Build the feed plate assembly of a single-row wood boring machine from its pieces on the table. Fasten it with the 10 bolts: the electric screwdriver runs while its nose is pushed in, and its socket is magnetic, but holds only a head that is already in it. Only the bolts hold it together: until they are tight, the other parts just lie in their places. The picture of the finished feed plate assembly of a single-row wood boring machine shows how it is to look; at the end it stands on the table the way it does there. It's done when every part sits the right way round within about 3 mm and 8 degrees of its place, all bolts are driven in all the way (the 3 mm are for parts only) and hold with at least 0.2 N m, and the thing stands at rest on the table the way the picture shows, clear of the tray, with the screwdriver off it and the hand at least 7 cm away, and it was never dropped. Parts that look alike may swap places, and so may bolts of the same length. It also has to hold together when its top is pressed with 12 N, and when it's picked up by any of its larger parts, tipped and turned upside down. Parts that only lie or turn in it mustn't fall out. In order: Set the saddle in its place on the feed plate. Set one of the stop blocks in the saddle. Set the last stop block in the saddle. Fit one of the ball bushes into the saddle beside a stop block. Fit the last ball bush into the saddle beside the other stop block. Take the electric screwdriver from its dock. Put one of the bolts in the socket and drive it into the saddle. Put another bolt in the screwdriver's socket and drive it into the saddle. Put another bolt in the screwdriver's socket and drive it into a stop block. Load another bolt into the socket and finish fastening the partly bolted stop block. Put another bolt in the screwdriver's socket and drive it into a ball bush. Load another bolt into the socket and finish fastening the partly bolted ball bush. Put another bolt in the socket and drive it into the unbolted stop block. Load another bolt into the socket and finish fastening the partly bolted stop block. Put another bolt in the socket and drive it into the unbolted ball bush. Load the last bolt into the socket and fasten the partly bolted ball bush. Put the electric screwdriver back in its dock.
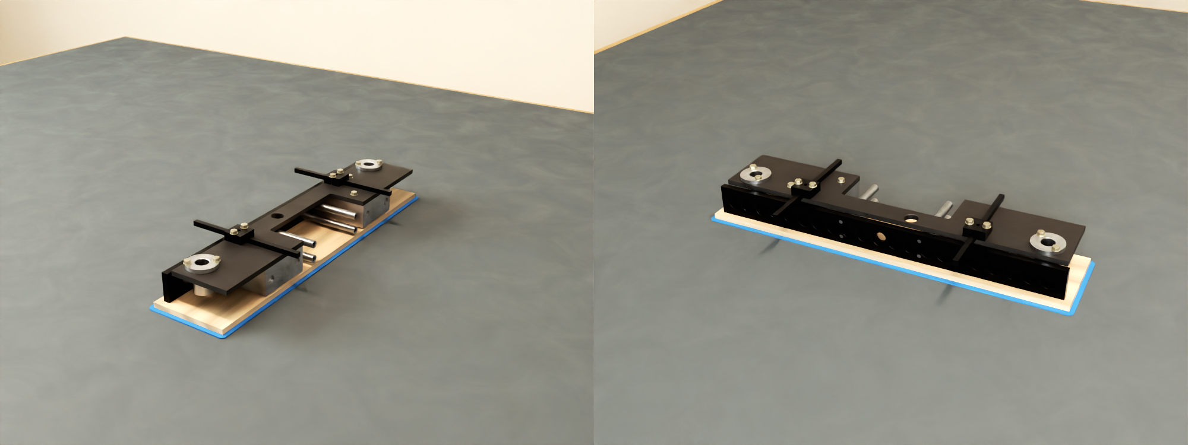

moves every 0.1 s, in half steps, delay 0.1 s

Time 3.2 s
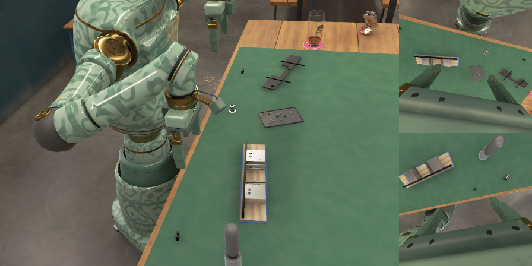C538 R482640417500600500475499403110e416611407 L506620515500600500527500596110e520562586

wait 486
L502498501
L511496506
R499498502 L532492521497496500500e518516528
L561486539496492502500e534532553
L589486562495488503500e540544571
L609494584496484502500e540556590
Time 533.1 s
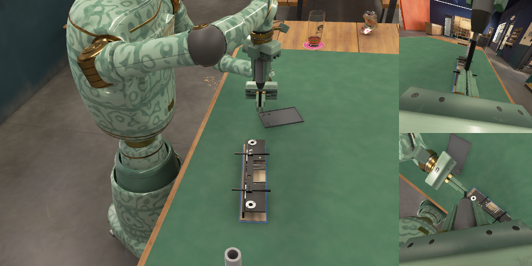C538 R536651510500600500571500430033e496591451 L536681510483507402401500517001e492679614

R497496500
R499496502
hold
hold
hold
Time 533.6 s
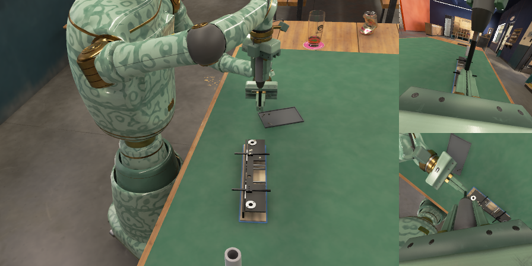C538 R536650510500600499571499430033e496590451 L536680510483507402401500517001e492679614

hold
hold
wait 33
R497498500
hold
hold
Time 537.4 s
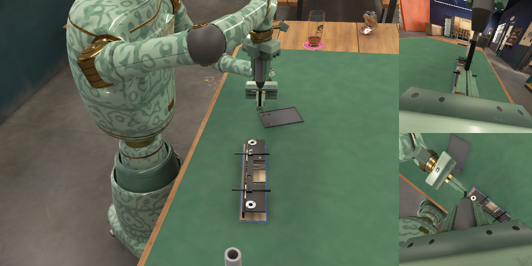C538 R536650510501600499571499429033e496590451 L536680510483507402401500517001e492679614

hold
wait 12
L500498500500500500514
L500498500500500500511
hold
hold
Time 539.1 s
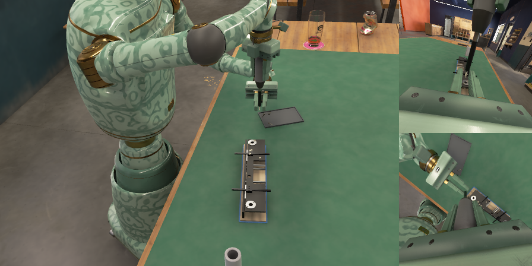C538 R536650510500600500571500430033e496590451 L536680510483507402401500517012e492679614

hold
R498490499 L499500502
R500480497 L499500504
R496472486 L499498507
R490472468 L500496510
R484484443 L502494520500500497500
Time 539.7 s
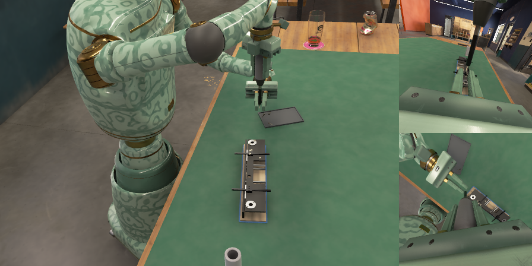C538 R535646508500600500571500429033e494588448 L536680511483507402401500517012e492679615

R479500421 L503492531499500494500
R477512411 L505488532499502479500
R476520406 L504484529499504458500
R478524404 L503484518498508436500
R479526403 L502486510498510421500
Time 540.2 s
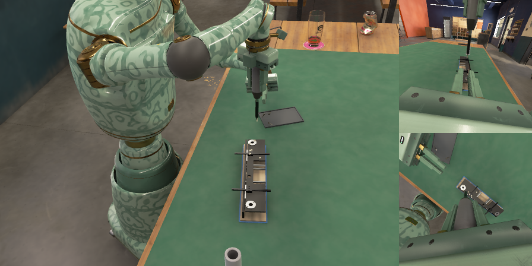C538 R530649485501600500571500429033e483592428 L537677519483510402404523518012e491677619

R477526401 L503484505497512415500e499506489
R477524401 L501484506497514415500
R476524403 L501484506497516415500
R478526404 L502482504497518412500
R480528411 L502484504497520415500e507502485
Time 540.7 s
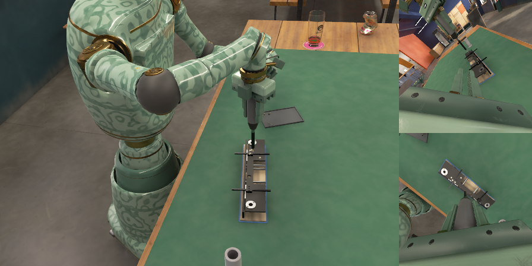C538 R524656458500600500571500430033e466600411 L538673521483521404455585526012e492678617

R479530418 L503484505497522415500
R484532440 L503482505497524415500
R491532467 L502482507499526416500e510498488
R496526486 L502484507497528418500
R498518496 L502484507497530418500
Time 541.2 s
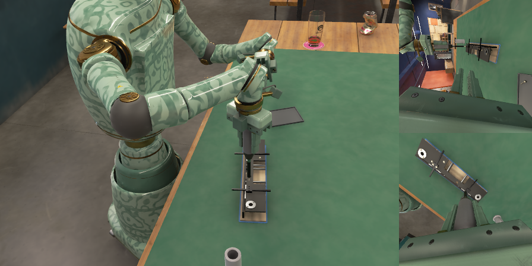C538 R520666442500600500571500430033e458606406 L539669522484532407538589524012e494677613

R500508500 L501484506497532418500
L501484506497534418500e513496485
R499498502 L502482507499534419500
L502484507499536422500
L501484506499540422500e517492485
